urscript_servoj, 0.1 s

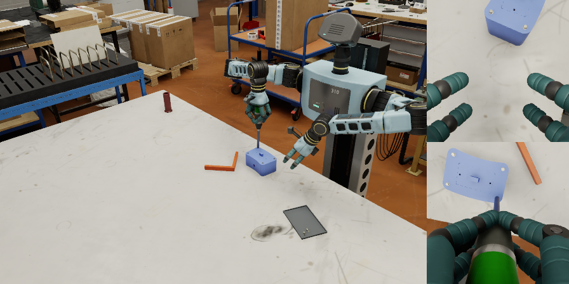R joints 96 58 -72 129 -75 102 -27, 355 -171 193, 6 6 -100, 18 -98 -5, 0, tips 20 -4 125, 19 5 126, -19 10 128, -19 -15 130. L joints 119 50 -120 129 -78 43 -93, 389 51 107, 13 -48 -87, -97 -26 0, 54, tips 19 35 118, 19 -35 118, -19 -35 118, -19 35 118. Torso joints 568. Base. Camera 1352 833 929, -52 -69 -51, -78 63 -6
servoj([1.6693, 1.0187, -1.2544, 2.2529, -1.3084, 1.7742, -0.4728]) # right
rq_move(255) # right
set_thumb([0.020, -0.004, 0.125]) # right
set_index([0.019, 0.005, 0.126]) # right
set_middle([-0.019, 0.010, 0.128]) # right
set_ring([-0.019, -0.015, 0.130]) # right
servoj([2.0747, 0.8683, -2.0889, 2.2510, -1.3662, 0.7583, -1.6203]) # left
rq_move(132) # left
set_thumb([0.019, 0.035, 0.118]) # left
set_index([0.019, -0.035, 0.118]) # left
set_middle([-0.019, -0.035, 0.118]) # left
set_ring([-0.019, 0.035, 0.118]) # left
set_torso([0.568])
set_base([0.000, 0.000, 0.0000])

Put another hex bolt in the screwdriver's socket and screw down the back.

servoj([1.6372, 1.0847, -1.2545, 2.3152, -1.3492, 1.7123, -0.4887]) # right
set_thumb([0.018, 0.010, 0.117]) # right
set_index([0.019, -0.022, 0.107]) # right
set_middle([-0.019, -0.022, 0.105]) # right
set_ring([-0.019, 0.022, 0.104]) # right
servoj([2.0735, 0.8648, -2.0856, 2.2437, -1.3578, 0.7618, -1.6261]) # left
rq_move(131) # left
set_index([0.019, -0.036, 0.118]) # left
set_torso([0.567])
